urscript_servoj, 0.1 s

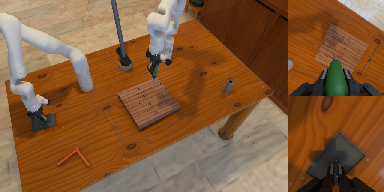R joints -81 36 -22 123 34 23 154, 220 -668 799, 3 -6 -100, 85 52 0, 8. L joints 20 19 -31 85 10 78 -82, 377 38 1076, 1 -2 -100, 50 -86 2, 37. Camera 1078 -391 1966, -51 27 -82, 45 89 1
servoj([-1.4164, 0.6296, -0.3891, 2.1453, 0.5869, 0.3986, 2.6793]) # right
rq_move(231) # right
servoj([0.3552, 0.3302, -0.5354, 1.4832, 0.1672, 1.3543, -1.4248]) # left
rq_move(144) # left

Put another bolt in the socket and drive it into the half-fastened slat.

servoj([-1.3993, 0.6450, -0.3650, 2.1517, 0.6041, 0.3720, 2.6626]) # right
rq_move(228) # right
servoj([0.3553, 0.3295, -0.5354, 1.4807, 0.1670, 1.3574, -1.4246]) # left
rq_move(255) # left
